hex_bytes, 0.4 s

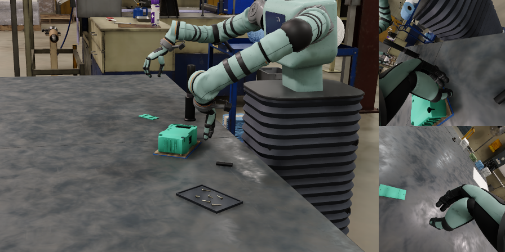R -130 415 2216, 0 100 0, -97 0 -24, 24, tips 13 21 105, 20 57 105, 5 58 105. L 68 490 1628, -9 100 2, -21 0 -98, 13, tips 13 -27 105, 20 -53 106, 5 -53 105. Base. Camera 566, 1 27 96, 100 -3 0

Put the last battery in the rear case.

804803800800800800B208008008008008008008008008009599299878048FA7E9A147FE8557FA8047A07FD8007A07FD800800800
